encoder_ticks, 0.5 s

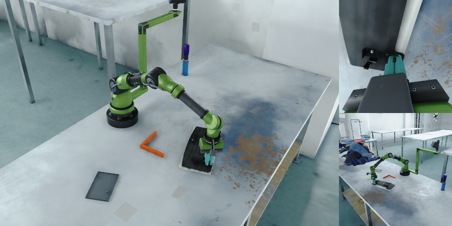R joints 13 57 17 61 -36 77 -152, 554 -40 34, -2 2 -100, 73 68 0, 6. Camera 996 -1009 1005, -47 68 -56, 81 58 3
2198,2695,2243,2745,1635,2923,320,6

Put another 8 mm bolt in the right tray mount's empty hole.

2198,2698,2243,2745,1636,2920,322,0
